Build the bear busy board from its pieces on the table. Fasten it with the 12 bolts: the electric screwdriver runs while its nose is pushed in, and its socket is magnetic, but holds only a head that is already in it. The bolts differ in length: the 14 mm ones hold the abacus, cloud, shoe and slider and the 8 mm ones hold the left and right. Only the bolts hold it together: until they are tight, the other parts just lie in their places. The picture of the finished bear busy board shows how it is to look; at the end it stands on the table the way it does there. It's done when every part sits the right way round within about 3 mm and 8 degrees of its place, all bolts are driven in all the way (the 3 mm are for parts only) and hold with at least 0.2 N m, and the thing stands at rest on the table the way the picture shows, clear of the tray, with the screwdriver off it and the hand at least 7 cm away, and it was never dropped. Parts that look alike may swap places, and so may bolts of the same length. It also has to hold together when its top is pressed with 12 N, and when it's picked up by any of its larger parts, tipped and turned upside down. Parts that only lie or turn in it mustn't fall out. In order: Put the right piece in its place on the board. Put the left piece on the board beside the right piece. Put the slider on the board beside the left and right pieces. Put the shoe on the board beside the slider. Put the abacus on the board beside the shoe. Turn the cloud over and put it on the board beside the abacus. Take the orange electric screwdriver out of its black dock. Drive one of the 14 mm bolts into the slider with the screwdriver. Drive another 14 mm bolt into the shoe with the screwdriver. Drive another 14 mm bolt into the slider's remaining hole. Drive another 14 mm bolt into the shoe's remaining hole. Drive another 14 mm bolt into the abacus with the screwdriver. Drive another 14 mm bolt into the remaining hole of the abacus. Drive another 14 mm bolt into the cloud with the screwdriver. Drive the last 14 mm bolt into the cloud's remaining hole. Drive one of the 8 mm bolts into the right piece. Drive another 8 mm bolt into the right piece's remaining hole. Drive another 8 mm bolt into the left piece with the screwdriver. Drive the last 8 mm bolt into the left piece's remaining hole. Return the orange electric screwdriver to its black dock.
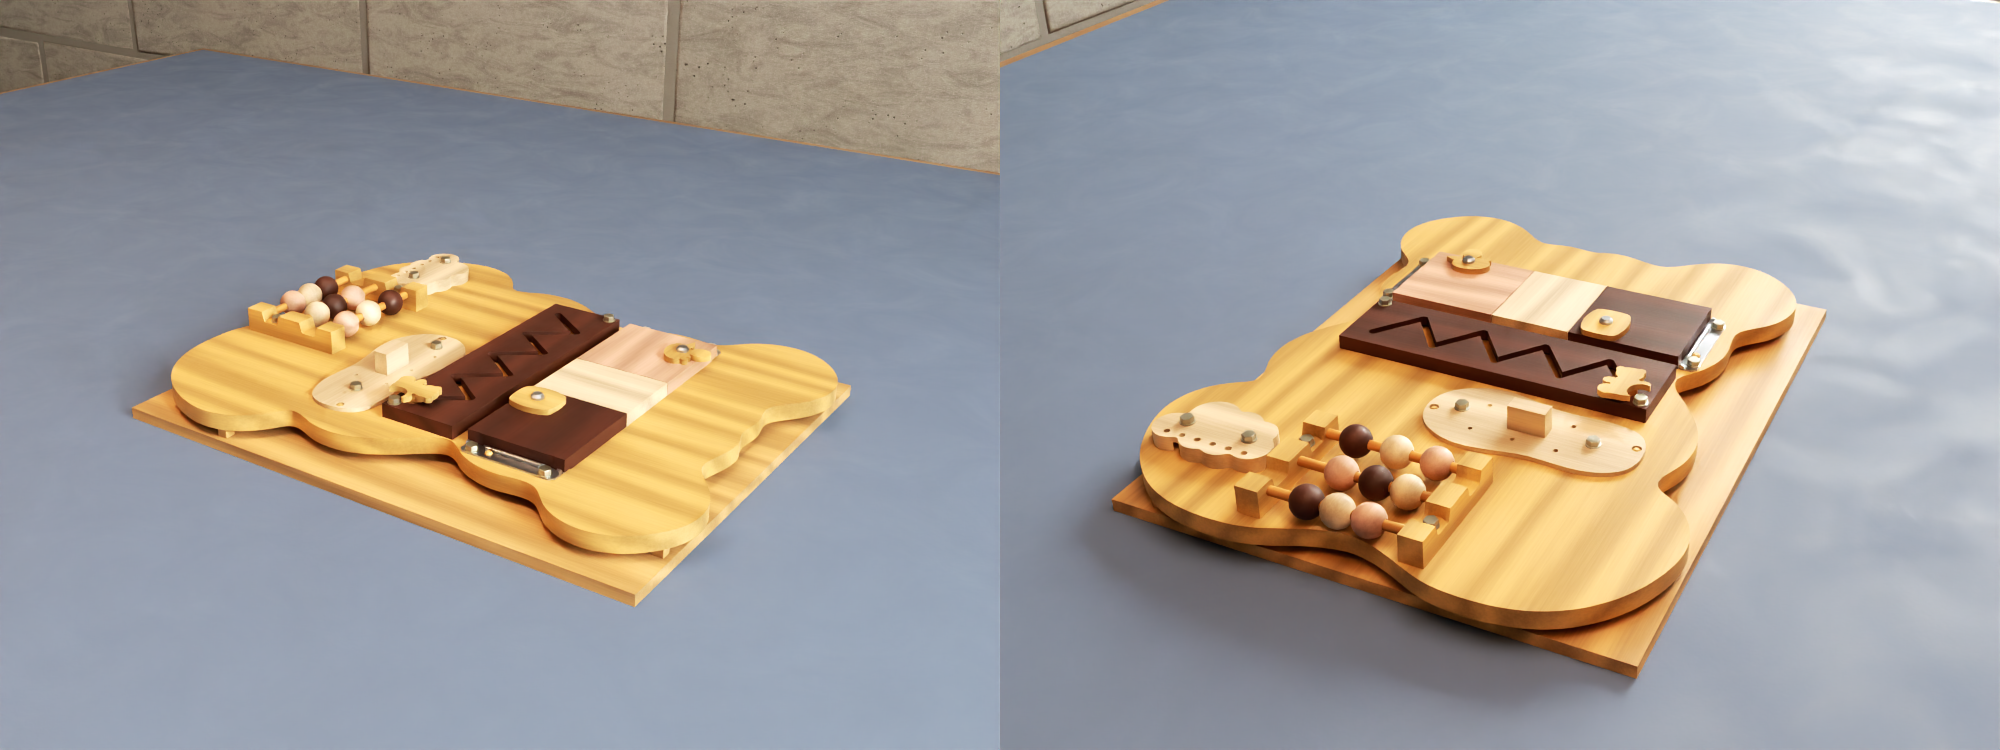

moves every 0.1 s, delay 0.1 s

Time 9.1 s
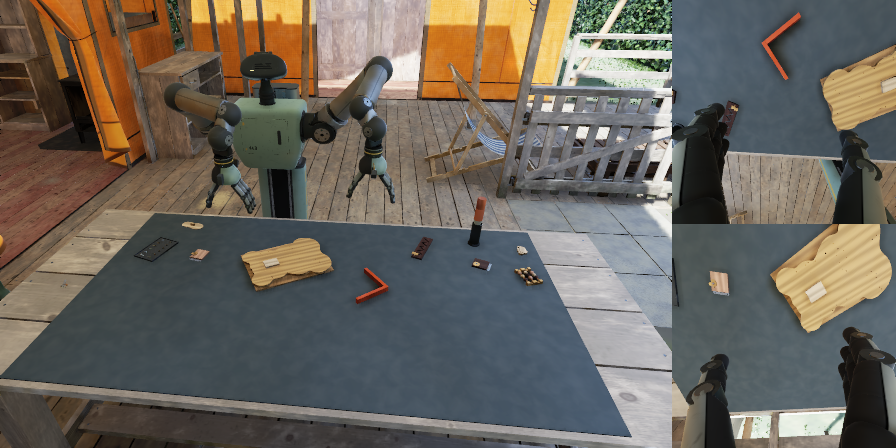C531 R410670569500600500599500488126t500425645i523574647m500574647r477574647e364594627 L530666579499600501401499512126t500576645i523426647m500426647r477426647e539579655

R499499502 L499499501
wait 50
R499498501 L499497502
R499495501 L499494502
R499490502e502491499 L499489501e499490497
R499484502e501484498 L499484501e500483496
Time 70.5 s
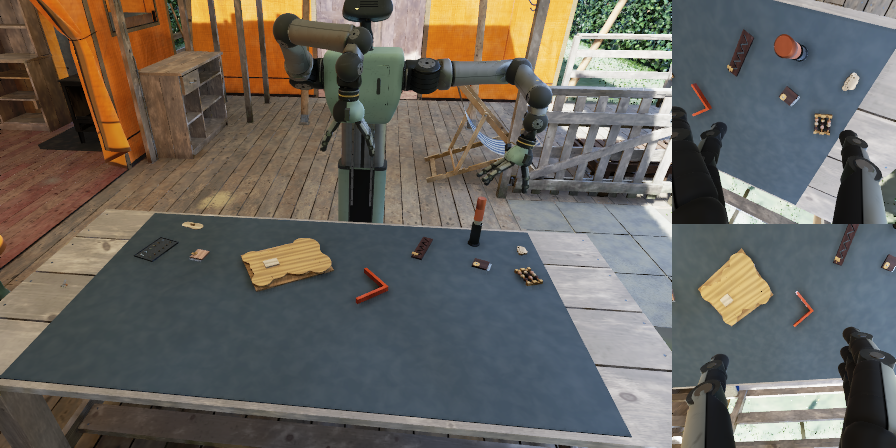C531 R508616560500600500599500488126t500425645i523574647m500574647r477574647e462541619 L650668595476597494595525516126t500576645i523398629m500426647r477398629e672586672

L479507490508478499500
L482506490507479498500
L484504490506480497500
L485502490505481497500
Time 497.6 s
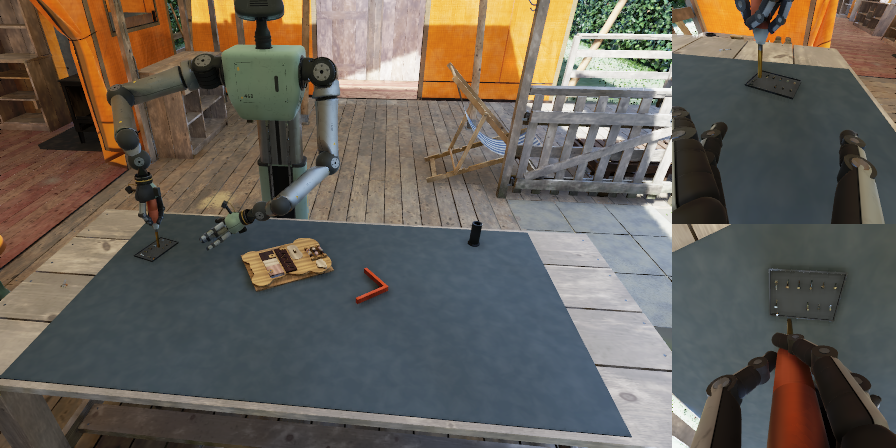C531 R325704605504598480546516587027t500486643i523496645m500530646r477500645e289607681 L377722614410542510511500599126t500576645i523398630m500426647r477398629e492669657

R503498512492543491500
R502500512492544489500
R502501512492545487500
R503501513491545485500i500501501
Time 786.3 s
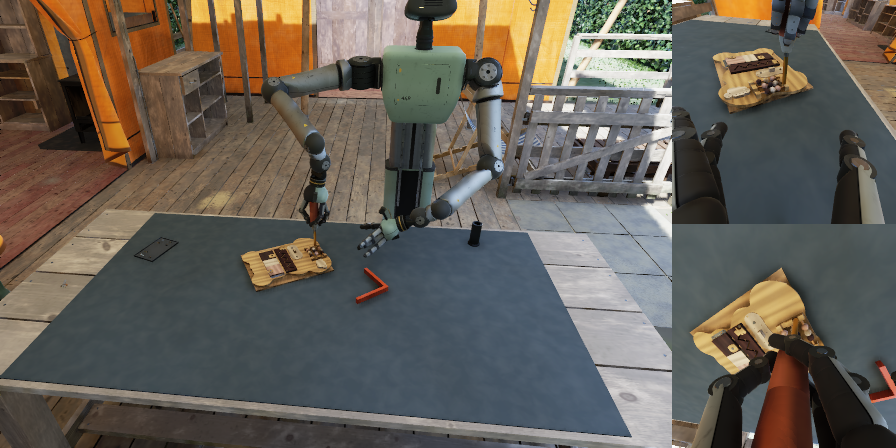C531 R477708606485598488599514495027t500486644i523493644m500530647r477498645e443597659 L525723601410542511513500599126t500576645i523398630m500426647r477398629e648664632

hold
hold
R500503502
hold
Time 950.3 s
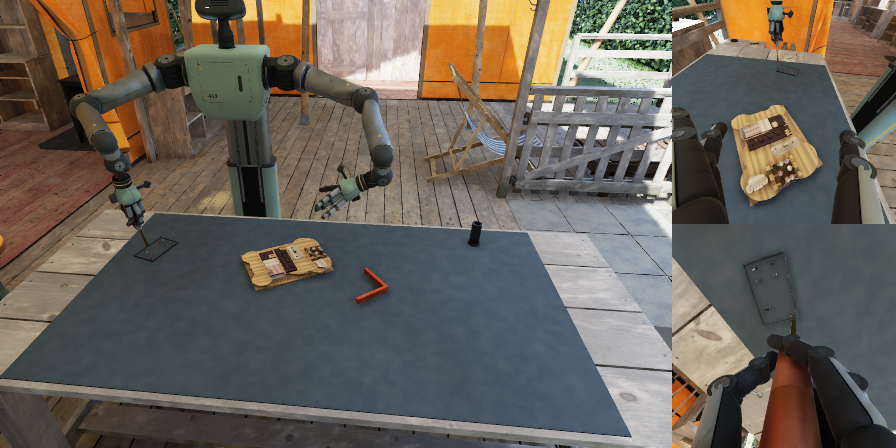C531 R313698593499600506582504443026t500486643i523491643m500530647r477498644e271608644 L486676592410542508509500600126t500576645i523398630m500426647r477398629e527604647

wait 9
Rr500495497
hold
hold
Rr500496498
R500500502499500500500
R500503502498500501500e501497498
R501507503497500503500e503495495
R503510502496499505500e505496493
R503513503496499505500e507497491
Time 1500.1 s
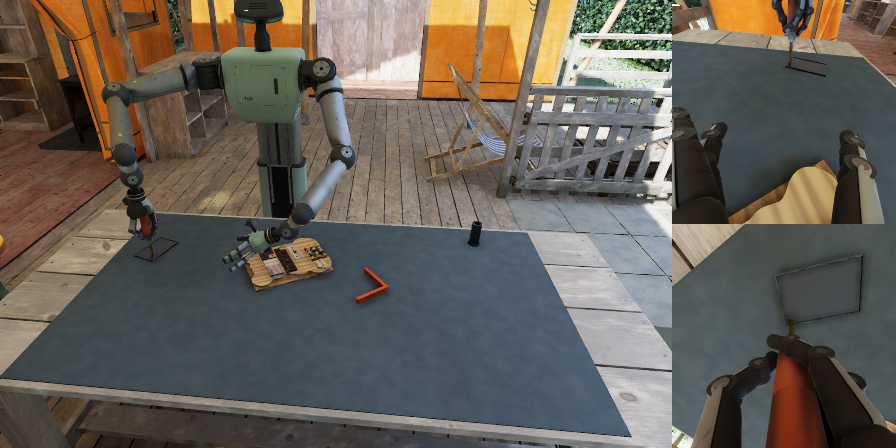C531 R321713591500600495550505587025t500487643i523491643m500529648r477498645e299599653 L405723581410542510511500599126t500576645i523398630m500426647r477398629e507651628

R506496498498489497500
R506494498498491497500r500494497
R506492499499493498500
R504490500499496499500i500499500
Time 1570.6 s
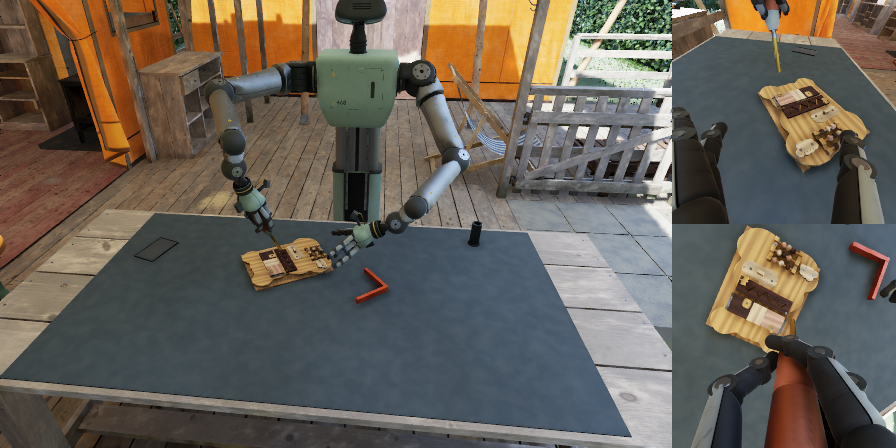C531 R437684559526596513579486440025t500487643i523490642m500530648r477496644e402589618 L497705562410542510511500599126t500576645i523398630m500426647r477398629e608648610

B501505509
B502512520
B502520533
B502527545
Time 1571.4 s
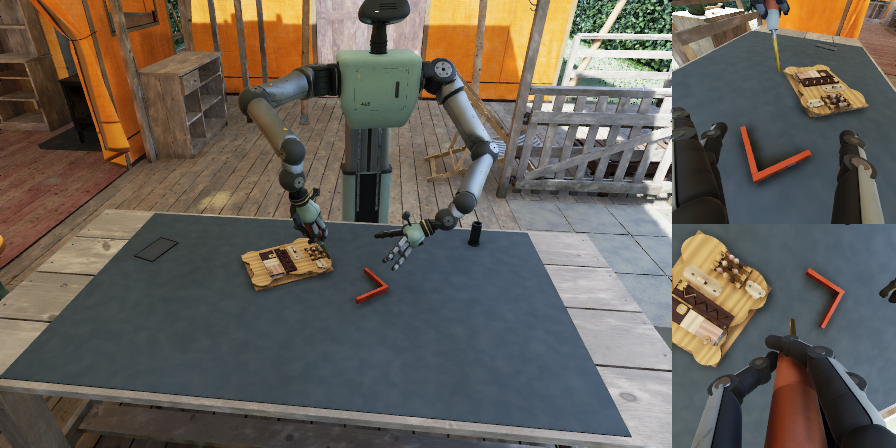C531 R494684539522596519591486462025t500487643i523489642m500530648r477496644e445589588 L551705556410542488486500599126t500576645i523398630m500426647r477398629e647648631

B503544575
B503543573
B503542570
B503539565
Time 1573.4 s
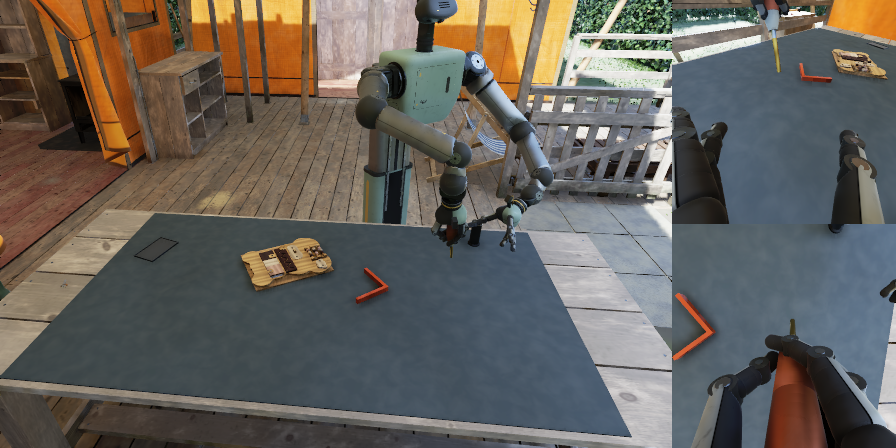C531 R589684539513596526599486500025t500487643i523489642m500530648r477496644e526589565 L636705577422542454449500586126t500576645i523398630m500426647r477398629e694648682

hold
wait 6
R501498503499499500500 L501499503
R503497507499497499500 L504498507
R507496513498495498500 L509498512
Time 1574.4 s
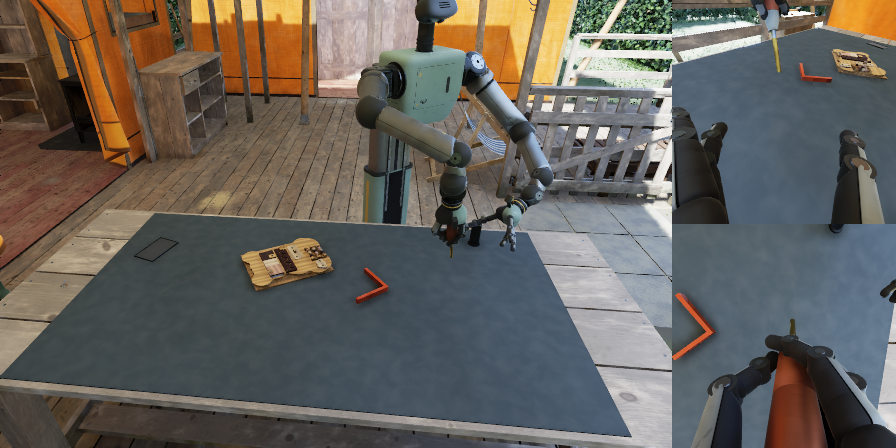C531 R590684539513596526599486501025t500487643i523489642m500530648r477496644e525589565 L636705577422542454449500586126t500576645i523398630m500426647r477398629e695648684

R512496520496491498500 L515498518
R517496527495487497500 L520497524
R524496535494483496500 L527497531
R526496539493480496500 L531495534
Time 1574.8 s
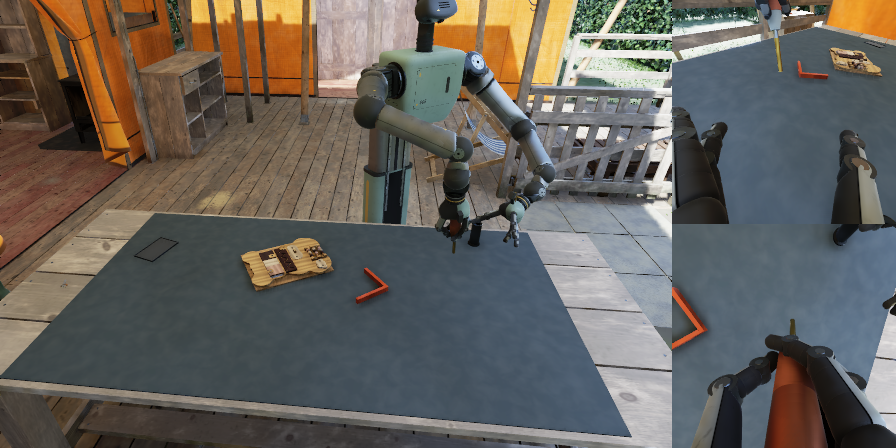C531 R596684548513597522597483518025t500487643i523489642m500530648r477496644e524589565 L643704586422542454449500586126t500576645i523398630m500426647r477398629e700646693

R526496540492479496500 L531494536
R526497539492479496500e518495498 L531493536
R526499541492478497500m500467487 L532495537e515484527
R526500543492478497500e529497499 L534496536
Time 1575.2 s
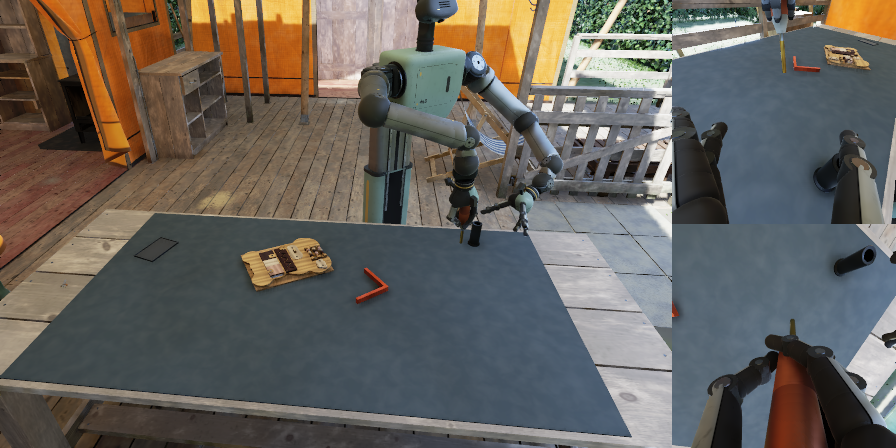C531 R608683565512598514585482550025t500487643i523489642m500530648r477495643e531588565 L658701601422542453449500586126t500576645i523398630m500426647r477398629e707639707

R524500543492478498500 L532498536e512489525
R525496542492478498500e535495501 L532496535
R524499545493478499500 L532497539e511487524
R527495543493478499500e545493506 L535494538
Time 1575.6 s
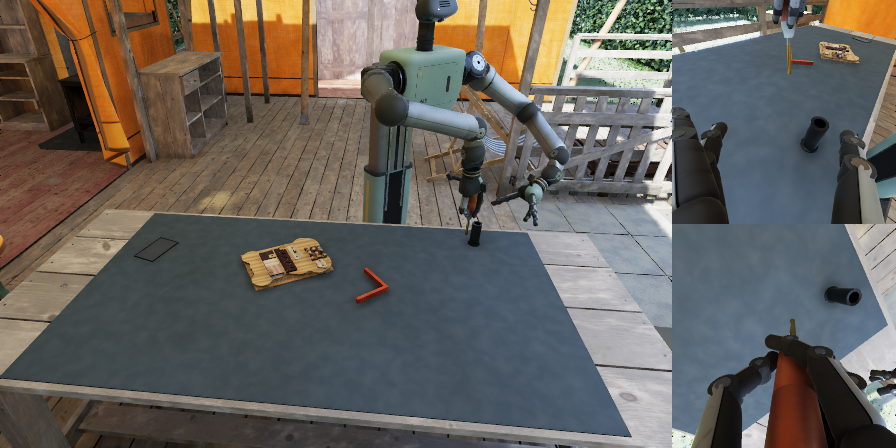C531 R620683584511599506562488577025t500487643i523489642m500530648r477495643e546587565 L673700617422542453449500586126t500576645i523398630m500426647r477398629e712632719

R524497543493478500500 L531498537e508487517
R526494542492479499500e549491513 L531496533
R524497543493479501500 L530498535e506487511
R524494539493480501500 L533494536
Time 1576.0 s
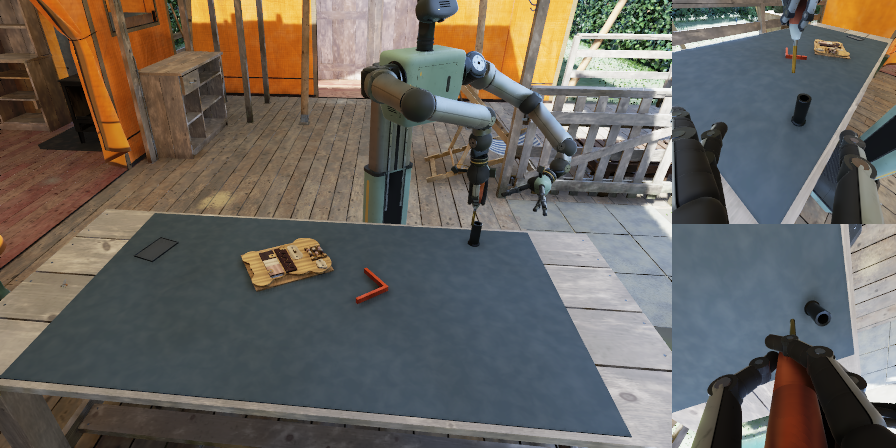C531 R632682602511599498533499594025t500487643i523489642m500530648r477495643e568584570 L688699632422542453449500586126t500576645i523398630m500426647r477398629e715625726

R518497532494484501500 L530495537
R514496523496488500500 L531493537
R507499515498491500500e518496511 L531495537
R503498509499495500500 L532495537
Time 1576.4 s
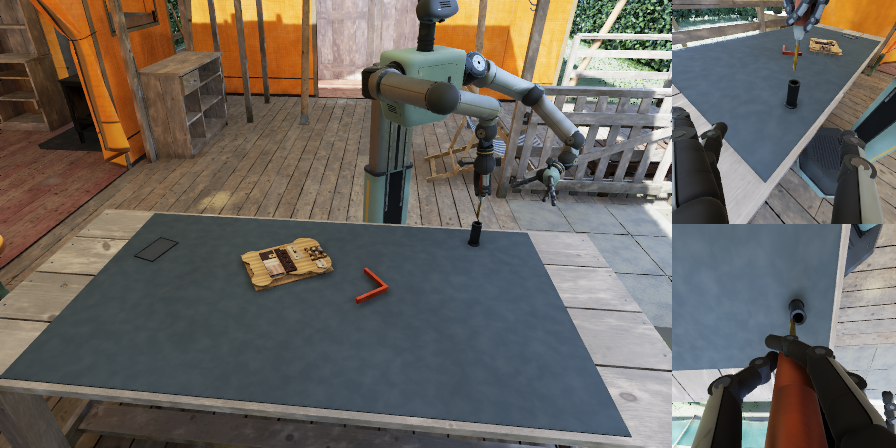C531 R640682615510599492511507599025t500487643i523489642m500530648r477495643e581583577 L703698649422542453448500586126t500576645i523398630m500426647r477398629e717618730

R500498504500498500500 L529495536e508486487
L526496534
L522497530
L520498525e507490472
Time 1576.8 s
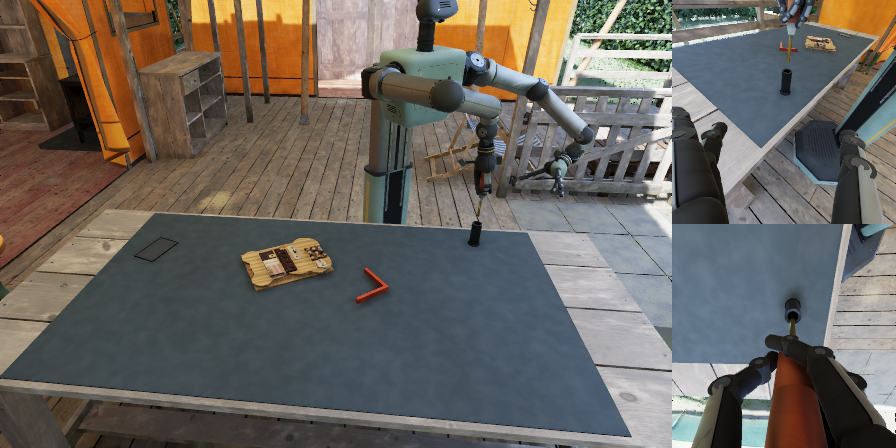C531 R641682616510599492507507599025t500487643i523489642m500530648r477495643e582582578 L717696664422542453448500586126t500576645i523398630m500426647r477398629e720613724

L519497523
L517496522e504490484
L512496519
L507496515
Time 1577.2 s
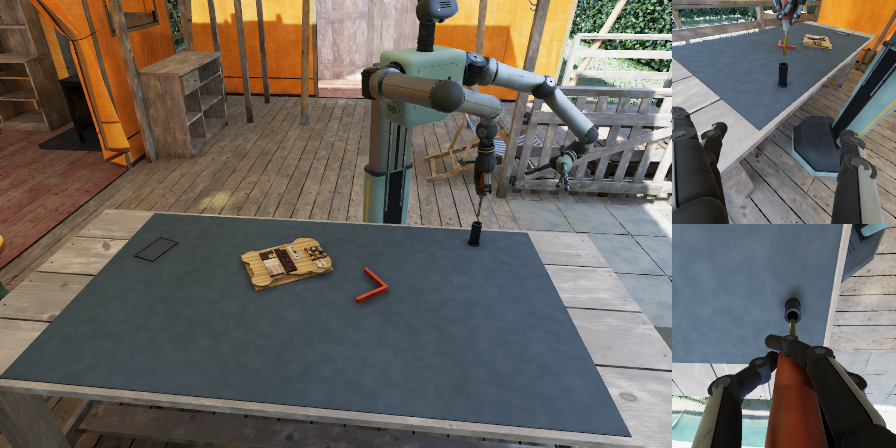C531 R641682616510599492507507599025t500487643i523489642m500530648r477495643e582582578 L726695674422542453448500586126t500576645i523398630m500426647r477398629e722608718

L503496508
hold
L498499501
hold
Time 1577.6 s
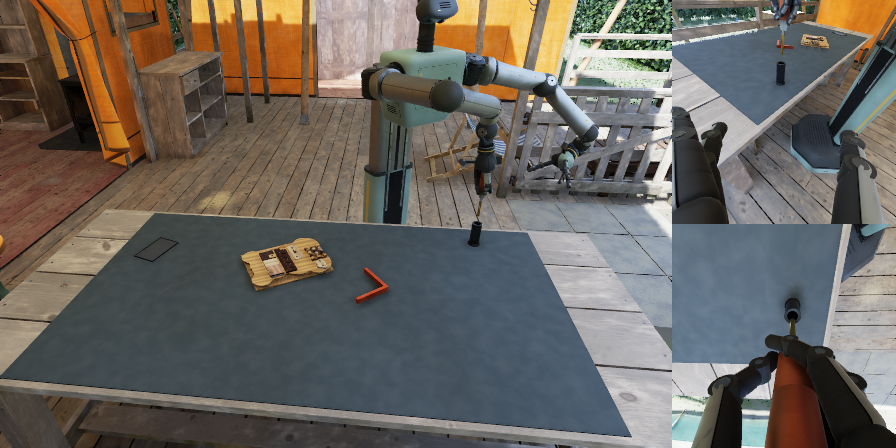C531 R641681616510599492507507599025t500487643i523489642m500530648r477495643e582582578 L728694677422542453449500586126t500576645i523398630m500426647r477398629e722607718

hold
hold
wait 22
R499501500
R499504500
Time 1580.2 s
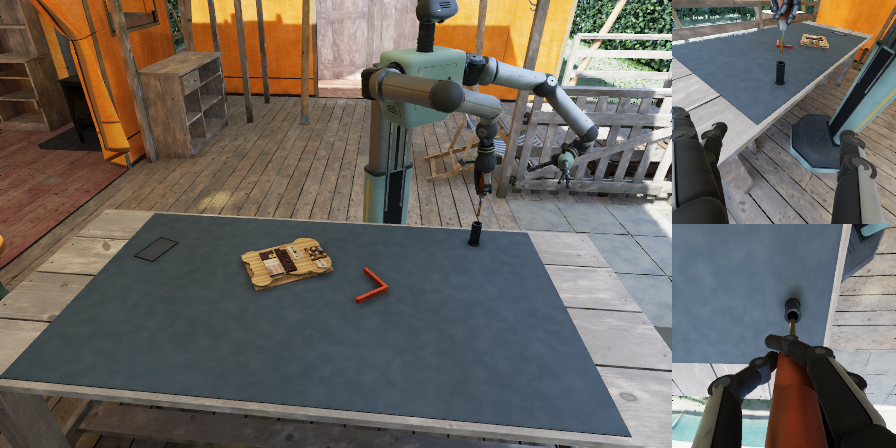C531 R641682616510599492507507599025t500487643i523489642m500530648r477495643e582583578 L728694677422542453449500586126t500576645i523398630m500426647r477398629e722607718

R499510500
R499517500
R499523500
R499527501
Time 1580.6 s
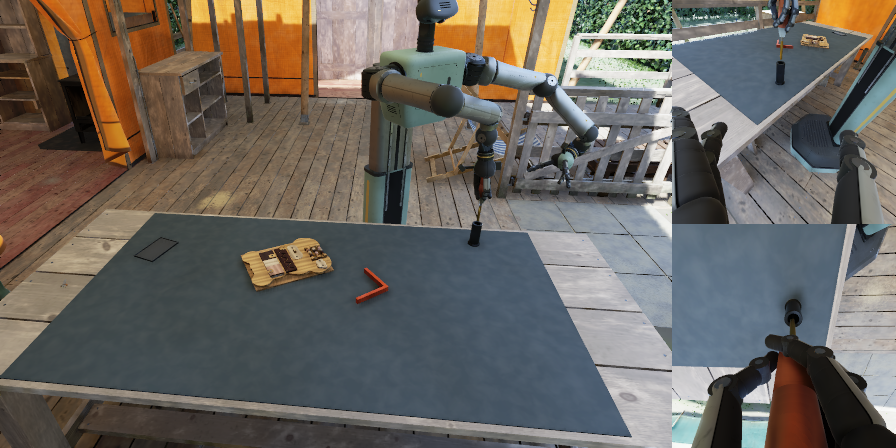C531 R641690616510599492507507599025t500487643i523489642m500530648r477495643e583588578 L728694677422542453449500586126t500576645i523398630m500426647r477398629e722607718

R499527501
R499526501
R499524501e504514504
R499522501
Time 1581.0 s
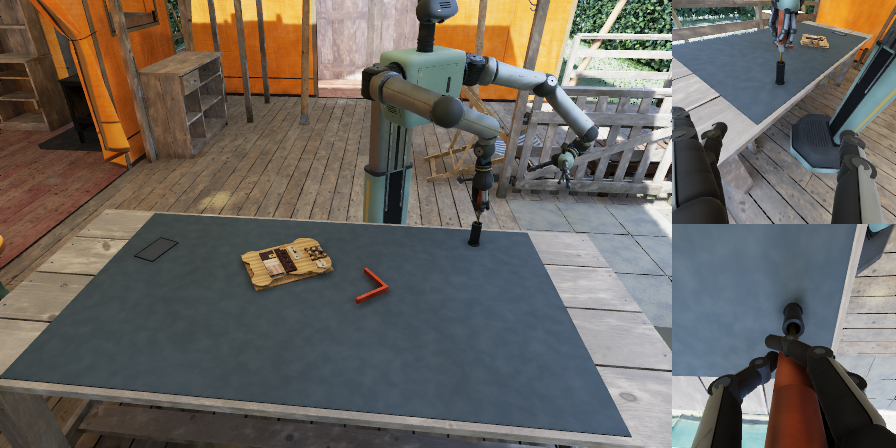C531 R642702616510599492507507599025t500487643i523489642m500530648r477495643e585596580 L728694677422542453449500586126t500576645i523398630m500426647r477398629e722607717

R498518501
R498513501
R499506500
hold
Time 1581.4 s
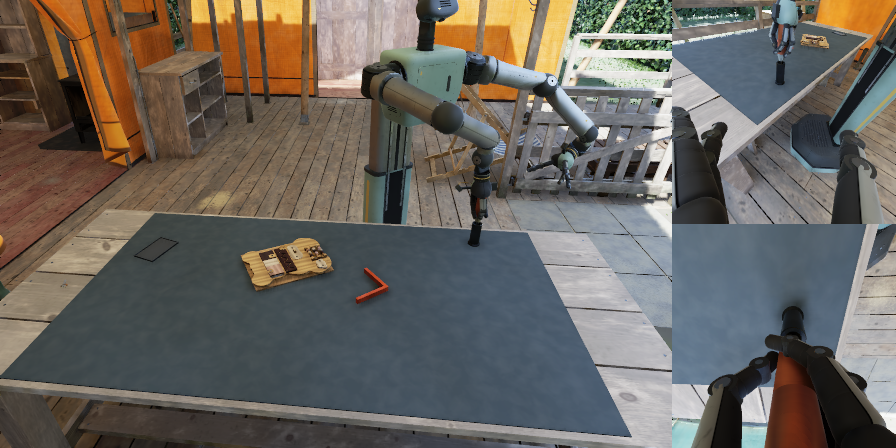C531 R642709616510599492507507599025t500487643i523489642m500530648r477495643e585600581 L728694677422542453449500586126t500576645i523398630m500426647r477398629e722607717

hold
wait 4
R498500500
R499502501
R499502501
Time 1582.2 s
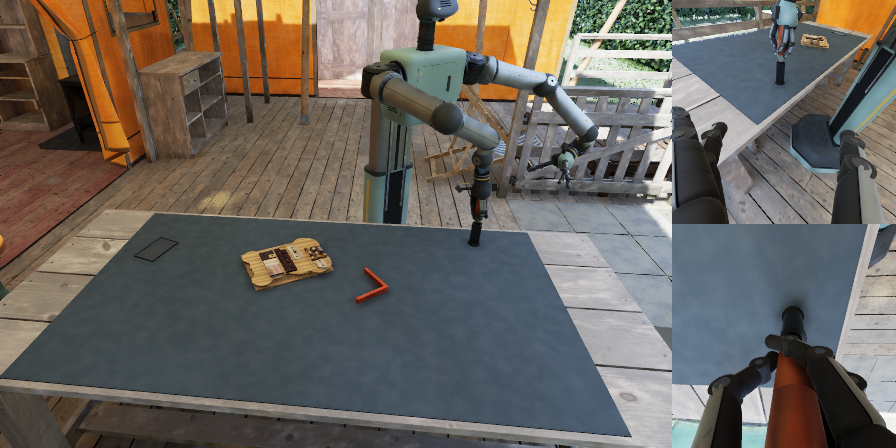C531 R641709616510599492507507599025t500487643i523489642m500530648r477495643e585601581 L728694677422542453449500586126t500576645i523398630m500426647r477398629e722607717

R498502500
R498503500
R498504500
R498503500
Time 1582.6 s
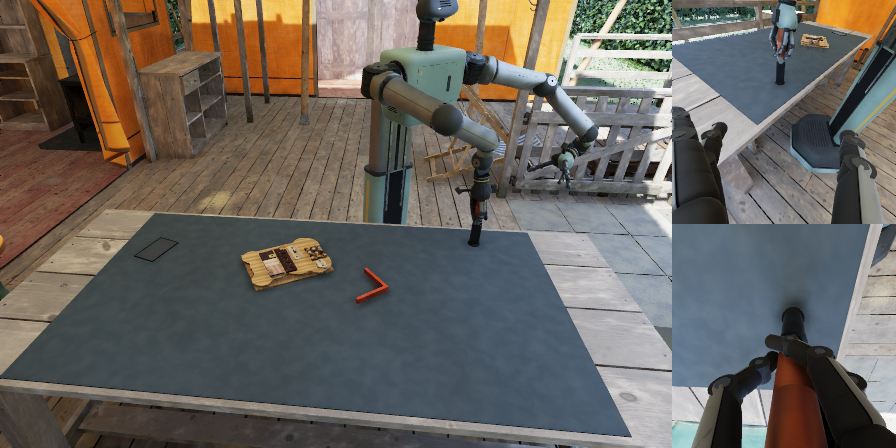C531 R642711616510599492507507599025t500487643i523489642m500530648r477495643e585602581 L728694677422542453449500586126t500576645i523398630m500426647r477398629e722607717

R498502500
R498503500
R498504500
R498497500
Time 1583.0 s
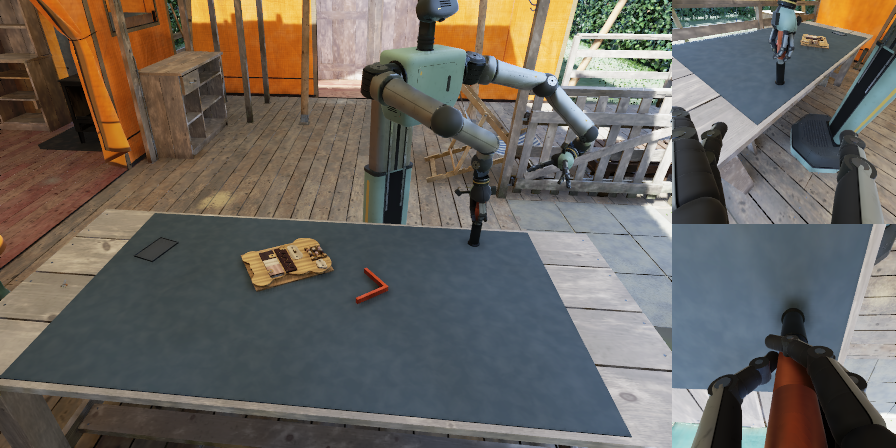C531 R642713616510599492507507599025t500488643i523489642m500530648r477495643e585603581 L728694677422542453449500586126t500576645i523398630m500426647r477398629e722607717

hold
hold
hold
hold
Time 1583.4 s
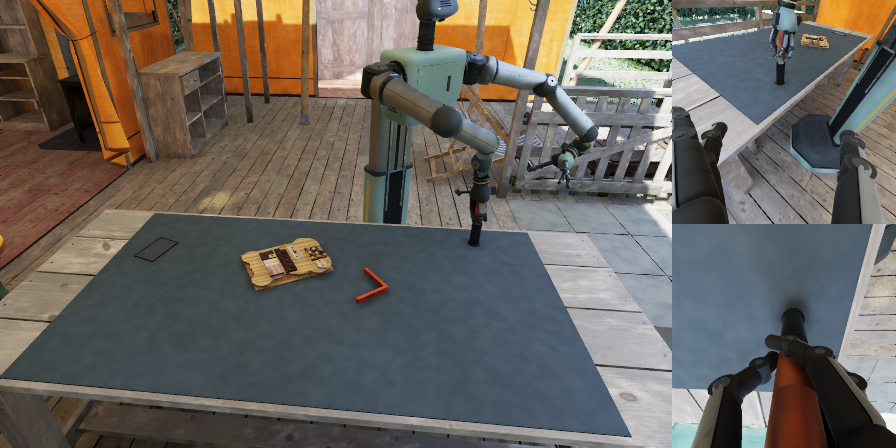C531 R641713616510599492507507599025t500487643i523489642m500530648r477495643e585603581 L728694677422542453449500586126t500576645i523398630m500426647r477398629e722607717

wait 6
R498500500t500511496i500499500m500482496r500498499
Rt500501500i500499500m500499500r500499500
Rt500499500i500501500m500501500r500501500
hold
Rt500499500i500501500m500500499r500501500
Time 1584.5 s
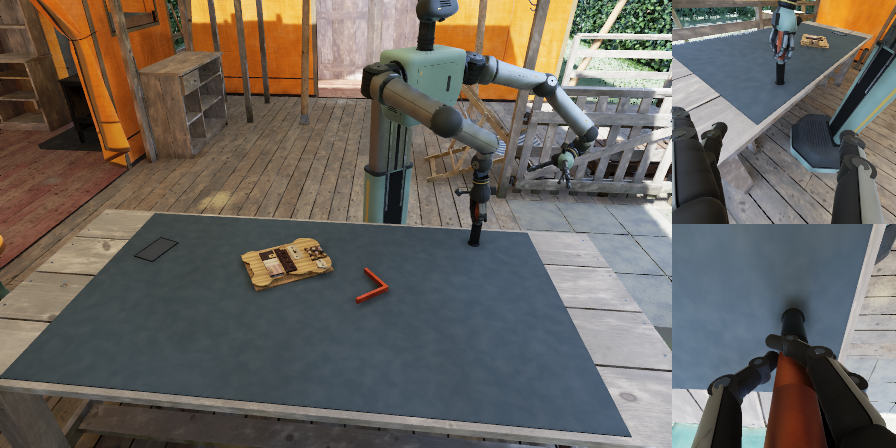C531 R641713616510599492507507599029t500486643i523490642m500533648r477497644e585603581 L728694677422542453449500586126t500576645i523398630m500426647r477398629e722607717

Rt500499500i500502500r500501500
Rt500495500i500507501m500503500r500506500
Rt500489501i500521503m500506499r500517501
Rt500485501i500529503m500509498r500527501
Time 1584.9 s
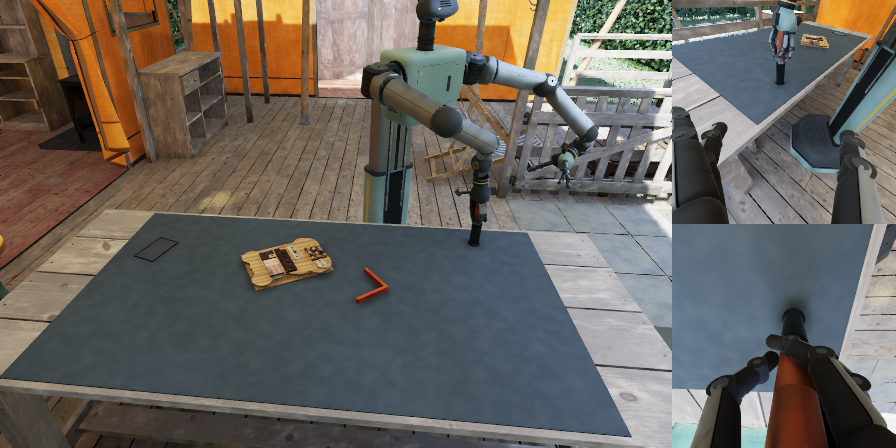C531 R641713616510599492508507599034t500484643i523492641m500535648r477499643e585603581 L728694677422542453449500586126t500576645i523398630m500426647r477398629e722607717

Rt500484502i500544503m500511498r500535502
Rt500484501i500542502m500514498r500541500
Rt500485500i500543498m500516498r500540498
Rt500487500i500527499m500512499r500524499
